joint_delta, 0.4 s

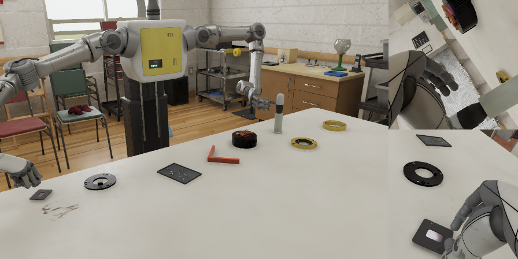R joints 10 78 -22 56 130 -80 -83, 402 -680 50, -14 21 -97, 64 76 7, 5, tips 17 36 123, 19 66 124, 7 47 80, -11 44 71. L joints 7 94 -76 114 -95 -60 76, 412 442 138, 93 34 -12, -34 94 4, 60, tips 12 -13 134, 25 -89 136, 7 -89 135, -12 -90 132. Torso joints 737. Base. Camera 1480 -739 583, -78 52 -35, 56 83 -2

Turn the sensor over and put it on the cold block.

R501500500500500500500499t500500500i500499500m500500500r500500500 L484502495515495483484501t500500500i500500500m500500500r500500500 B500500500
